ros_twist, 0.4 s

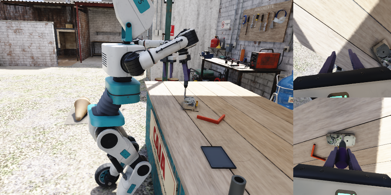R 498 -31 200, 19 -16 -97, 65 76 0, 36. L 484 234 163, 5 0 -100, 47 -88 3, 50. Base. Camera -241 -1159 479, 34 89 -31, 94 -35 3

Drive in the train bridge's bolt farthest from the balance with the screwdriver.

right_twist: {linear: {x: -0.001, y: -0.003, z: -0.014}, angular: {x: 0.00, y: 0.00, z: 0.00}}
right_gripper: {position: 0.026}
left_twist: {linear: {x: 0.000, y: 0.000, z: 0.000}, angular: {x: 0.00, y: 0.00, z: 0.00}}
left_gripper: {position: 0.050}
cmd_vel: {linear: {x: 0.000, y: 0.000}, angular: {z: 0.000}}
